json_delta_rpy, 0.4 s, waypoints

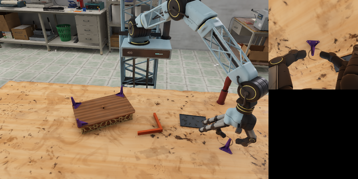R 773 464 62, 0 0 -100, -48 -88 0, 39, tips 0 -33 158, 30 125 157, 0 30 160, -30 125 157. Camera 1359 60 702, -83 -6 -56, -8 100 2

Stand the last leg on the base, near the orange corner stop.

{"arm": {"position": {"x": -2.9, "y": 1.6, "z": -4.2}, "rotation": {"roll": 0.0, "pitch": 0.0, "yaw": 0.1}, "grip": 0.19, "thumb": {"thumb_x": 0.0, "thumb_y": 6.0, "thumb_z": 0.0}, "index": {"index_x": 0.0, "index_y": 0.3, "index_z": -0.2}, "middle": {"middle_x": 0.0, "middle_y": -5.0, "middle_z": 0.0}, "ring": {"ring_x": 0.0, "ring_y": 0.0, "ring_z": 0.1}}}
